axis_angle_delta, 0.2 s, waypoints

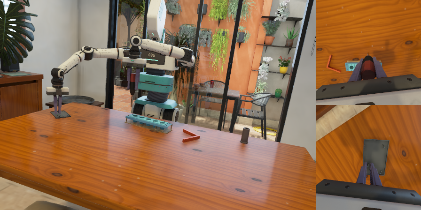R 545 -475 30, 1 0 -100, -80 60 -1, 12. L 519 49 271, -1 0 -100, 2 -100 0, 34. Base. Camera 1725 634 500, -92 -32 -23, -35 93 10

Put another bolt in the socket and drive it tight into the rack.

right position: -0.5 -0.5 -1.0; rotation: 0.00 0.00 -1.00 1.5
left position: -0.1 0.0 0.1; rotation: 0.96 0.21 -0.16 0.2; gripper: 0.0
base: 0.0 0.0 0.0
